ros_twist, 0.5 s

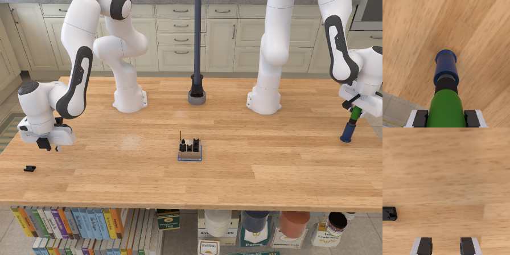R 528 -569 102, -3 0 -100, 6 100 0, 27. L 323 695 154, -1 0 -100, -87 -50 1, 35. Camera 1416 6 894, -79 -2 -61, -3 100 0

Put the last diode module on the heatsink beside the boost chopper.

right_twist: {linear: {x: 0.034, y: -0.181, z: -0.038}, angular: {x: 0.00, y: -0.04, z: -0.02}}
right_gripper: {position: 0.027}
left_twist: {linear: {x: 0.000, y: 0.000, z: 0.000}, angular: {x: 0.00, y: 0.00, z: 0.00}}
left_gripper: {position: 0.000}
